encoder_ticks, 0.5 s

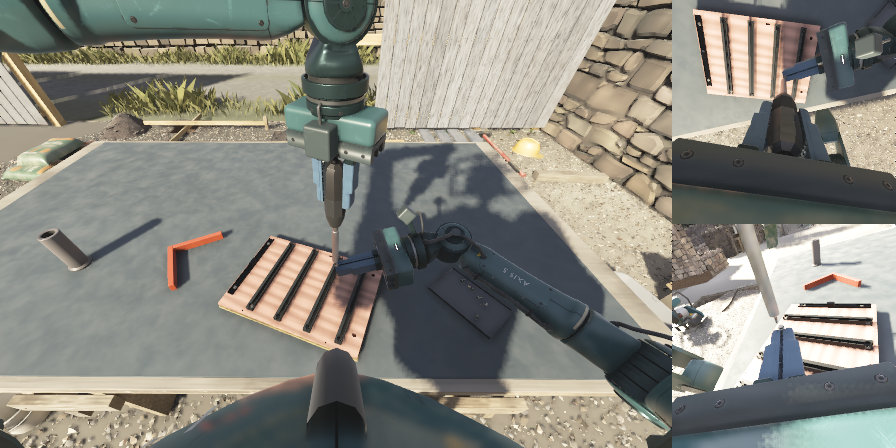R joints 35 38 -49 99 -59 56 -74, 408 -12 116, -12 97 -21, 99 12 -1, 2. L joints 121 15 -99 93 120 -87 48, 405 1 290, 0 0 -100, -46 -89 0, 30. Torso joints 332. Base. Head 0 43. Camera 113 0 505, 73 0 -68, 0 -100 0
2441,2482,1486,3177,1379,2683,1201,2,3423,2216,917,3112,3411,1055,2598,30,332,0,0,2048,2049,2537

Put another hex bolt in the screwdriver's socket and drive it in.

2443,2474,1487,3170,1384,2694,1188,0,3416,2217,913,3118,3404,1062,2602,0,332,0,0,2048,2048,2536
